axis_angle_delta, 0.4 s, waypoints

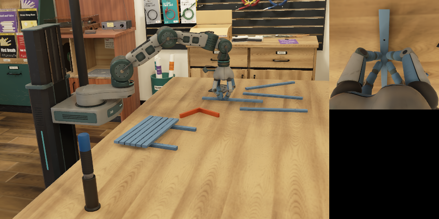R 678 270 794, 0 0 -100, 73 68 0, 22, tips 0 -20 156, 21 0 156, 0 21 156, -20 0 156. Base. Camera 994 -1667 1400, -30 90 -32, 95 30 -5

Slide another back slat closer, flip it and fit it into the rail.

position: -1.3 1.2 3.3; rotation: -0.20 -0.44 -0.88 0.4; gripper: 0.8; thumb: 0.0 0.8 -0.4; index: -1.5 0.0 -0.7; middle: 0.0 -1.4 -0.7; ring: 1.6 0.0 -0.8
base: 0.0 0.0 0.0
